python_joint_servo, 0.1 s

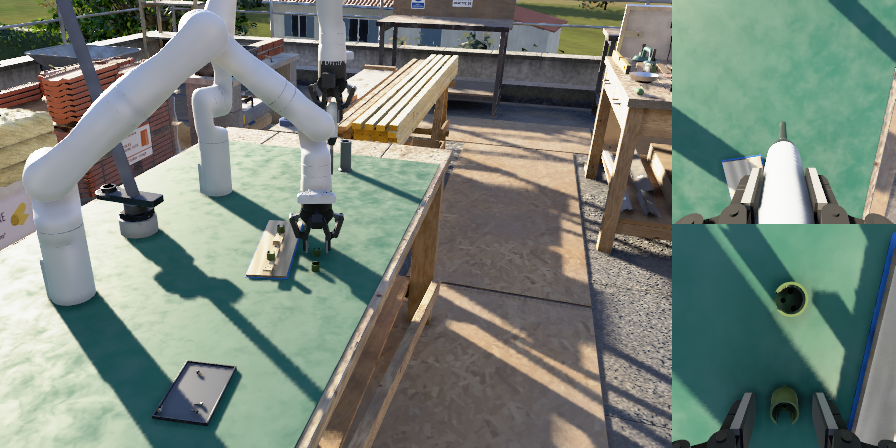R joints 39 52 1 79 -1 49 -107, 507 24 33, 0 0 -100, -94 -35 0, 42. L joints 26 13 29 97 -6 72 -91, 449 311 291, 0 1 -100, 100 9 0, 32. Camera 958 -1223 702, -28 86 -42, 95 31 1
right.servo_j([0.680, 0.902, 0.022, 1.379, -0.023, 0.858, -1.864])
right.gripper.move(0.042)
left.servo_j([0.448, 0.222, 0.499, 1.685, -0.107, 1.259, -1.590])
left.gripper.move(0.032)

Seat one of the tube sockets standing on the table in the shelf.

right.gripper.move(0.003)
left.servo_j([0.448, 0.221, 0.499, 1.683, -0.107, 1.262, -1.590])
left.gripper.move(0.000)
